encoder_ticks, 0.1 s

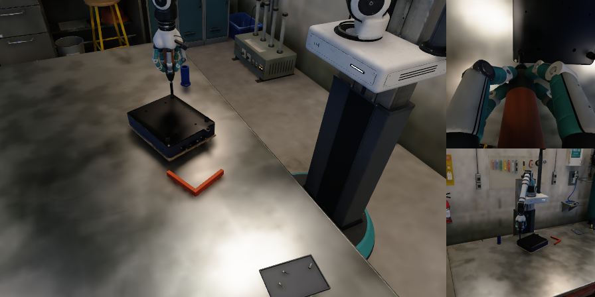R joints 37 50 82 0 47 -2, 558 -377 196, 1 -2 -100, 83 -56 1, 30, tips 0 -22 146, 22 -6 146, 14 19 146, -13 20 147, -22 -6 146. Torso joints 791. Base. Camera 874 729 773, -34 -68 -65, -90 43 2
2467,2621,2983,2042,2579,2026,30,0,-22,146,22,-6,146,14,19,146,-13,20,147,-22,-6,146,791,0,0,2048

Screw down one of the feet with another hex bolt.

2467,2624,2982,2042,2579,2027,16,-3,-4,136,-5,5,128,-9,-4,125,11,-7,123,9,5,125,791,0,0,2048
